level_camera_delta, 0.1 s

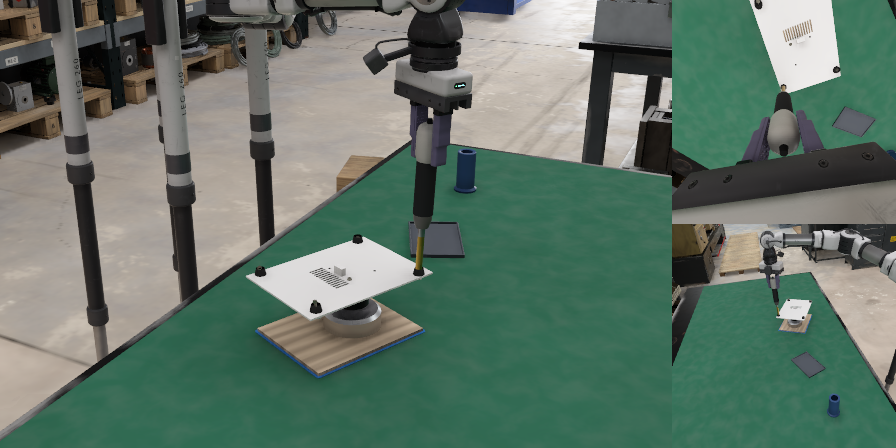R 125 386 1122, -2 100 -1, -53 -1 85, 35. Base. Camera 670, 0 40 92, 100 1 0

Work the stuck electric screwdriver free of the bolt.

R505496499499500501490 B500500500
